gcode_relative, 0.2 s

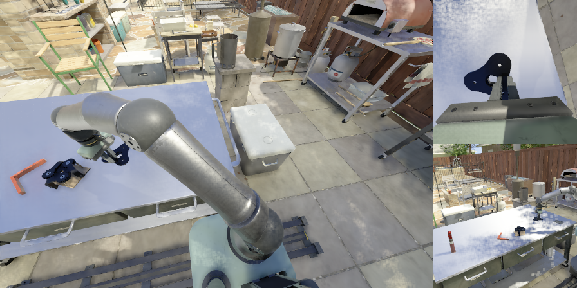R 429 485 133, -1 -1 -100, -90 43 0, 11. Base. Head -13 52. Camera 6 132 651, 60 -14 -78, -23 -97 0

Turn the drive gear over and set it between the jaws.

G91 G1 X0.0 Y0.0 Z0.0 A0.0 B0.0 C0.0 S0.0
M100 (base) 1.7 53.4 0.0
